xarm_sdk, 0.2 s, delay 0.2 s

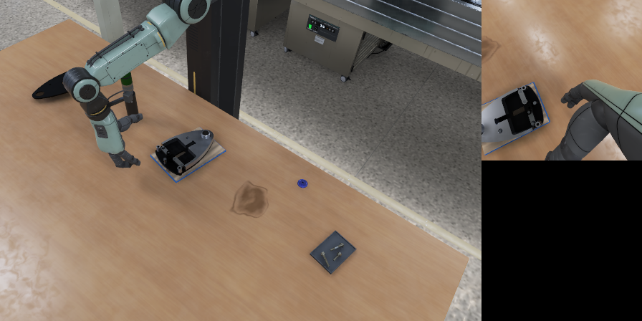R -5 -515 105, -8 70 -70, 38 -63 -68, 115, tips 19 -13 147, 31 125 149, 8 126 150, -13 49 79. Base. Camera 685 -985 998, -35 53 -77, 79 61 7
arm.set_servo_cartesian([-4.8, -515.2, 104.6, -136.2, -12.6, 19.5])
arm.set_gripper_position(850)
arm.move_thumb(19.2, -12.9, 147.2)
arm.move_index(31.0, 125.4, 148.9)
arm.move_middle(8.1, 125.5, 149.6)
arm.move_ring(-13.3, 48.5, 79.3)
base.move(0.0, 0.0, 0.0)

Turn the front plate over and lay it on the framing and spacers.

arm.set_servo_cartesian([-7.7, -522.0, 103.9, -143.7, -16.7, 36.6])
arm.move_thumb(19.6, -13.2, 147.4)
arm.move_index(30.1, 125.1, 149.3)
arm.move_middle(8.0, 125.6, 149.5)
arm.move_ring(-13.3, 48.4, 79.0)
base.move(0.1, 0.0, 0.0)
